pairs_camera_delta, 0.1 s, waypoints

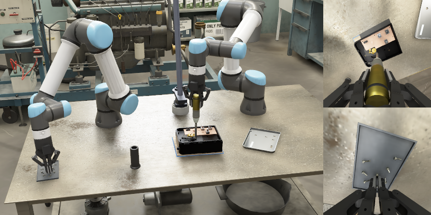R -509 273 1836, 12 96 25, 88 -22 42, 2. L 162 -23 1900, 2 90 43, 94 13 -32, 37. Camera 1045, -3 -90 -43

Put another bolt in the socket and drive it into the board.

R: position x=+0 y=-1 z=+0 rotation rx=+0.0 ry=-0.7 rz=-0.3 grip=-2 | L: position x=-1 y=-16 z=-8 rotation rx=-0.2 ry=-0.1 rz=-0.3 grip=-9
